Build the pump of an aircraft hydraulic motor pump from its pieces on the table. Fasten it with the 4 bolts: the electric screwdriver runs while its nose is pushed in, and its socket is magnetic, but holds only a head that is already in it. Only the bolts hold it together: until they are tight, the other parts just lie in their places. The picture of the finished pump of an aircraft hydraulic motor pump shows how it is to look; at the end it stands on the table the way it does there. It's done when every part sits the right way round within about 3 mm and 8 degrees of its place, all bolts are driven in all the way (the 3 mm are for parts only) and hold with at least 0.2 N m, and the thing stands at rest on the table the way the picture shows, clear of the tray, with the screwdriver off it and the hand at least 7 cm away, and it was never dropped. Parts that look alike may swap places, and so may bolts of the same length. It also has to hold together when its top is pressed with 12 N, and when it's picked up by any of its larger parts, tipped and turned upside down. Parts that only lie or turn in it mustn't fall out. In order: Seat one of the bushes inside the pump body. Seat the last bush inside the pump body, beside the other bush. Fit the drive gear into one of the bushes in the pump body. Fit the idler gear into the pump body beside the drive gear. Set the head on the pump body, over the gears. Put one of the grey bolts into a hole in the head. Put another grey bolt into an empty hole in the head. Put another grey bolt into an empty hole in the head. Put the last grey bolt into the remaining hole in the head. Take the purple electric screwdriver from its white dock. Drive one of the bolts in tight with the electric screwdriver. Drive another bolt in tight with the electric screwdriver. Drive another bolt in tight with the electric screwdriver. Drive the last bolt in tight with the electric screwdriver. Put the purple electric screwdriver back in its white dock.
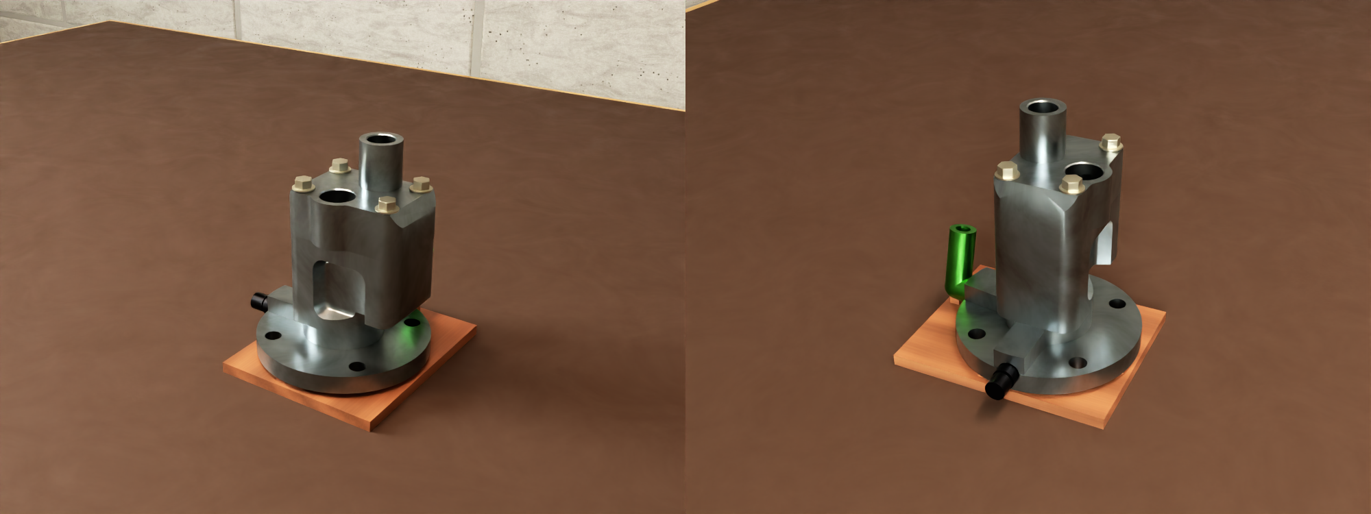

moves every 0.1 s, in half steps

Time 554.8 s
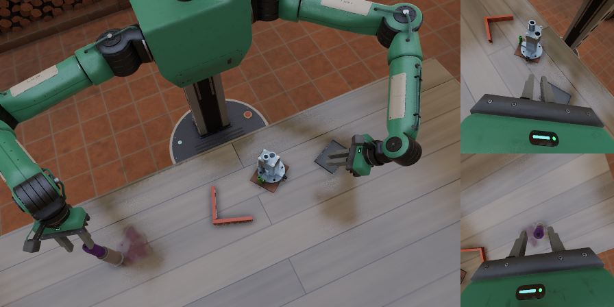C563 R385709291505594465401500486044e318675375 L557729357433570525535500594015e607675435

hold
hold
hold
hold
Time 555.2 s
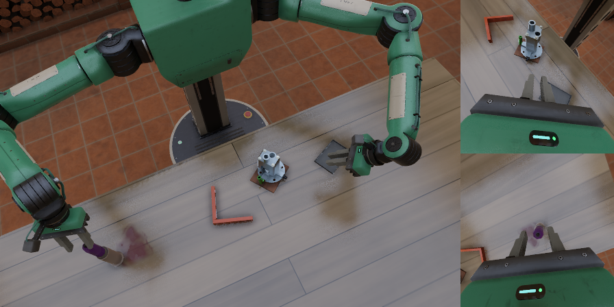C563 R385709291505594465401500486044e318675375 L557729357434570525535500594015e607675435

hold
hold
hold
hold
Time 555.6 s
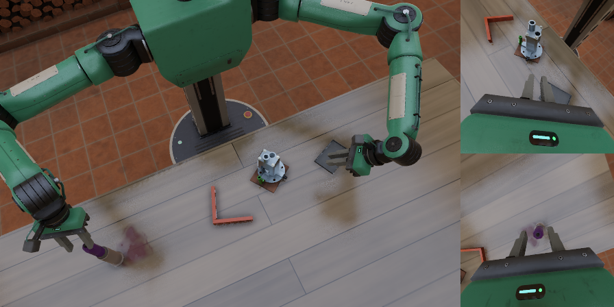C563 R385709291505594465401500486044e318675375 L557729357433570525535500594015e607675435

done
